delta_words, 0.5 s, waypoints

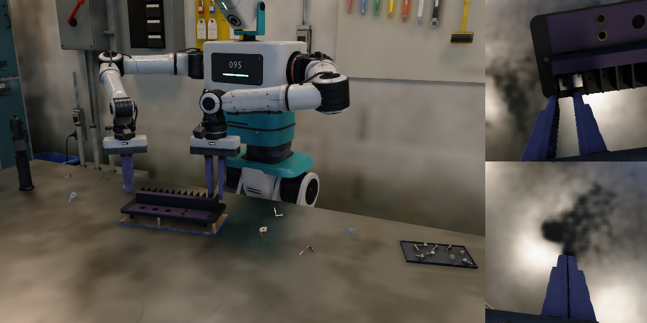R -366 477 1267, 0 100 0, -98 0 -22, 0. L -73 431 1090, 1 100 -1, -97 1 26, 20. Base. Camera 495, 0 29 96, 100 0 0

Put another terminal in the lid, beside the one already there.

R right 30 up 23 near 18 tipnear 2 cw 20 tipright 11 open 1 L right 0 B500500500
